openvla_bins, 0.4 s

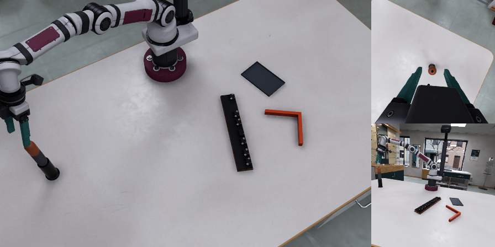R -463 33 1031, -19 70 69, -78 -54 33, 58. Camera 1184, -1 -51 -86

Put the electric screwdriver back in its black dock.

done
